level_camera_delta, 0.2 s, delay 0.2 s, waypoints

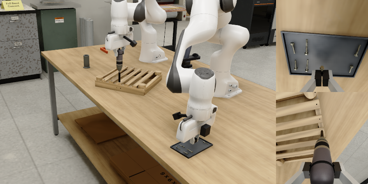R -89 439 1598, 0 100 -1, -57 0 -82, 35. L 234 618 1016, -2 100 4, 71 -1 71, 2. Camera 658, 1 38 92, 100 -3 0

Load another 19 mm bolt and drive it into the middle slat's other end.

R500503500499501500465 L470460580528507515498
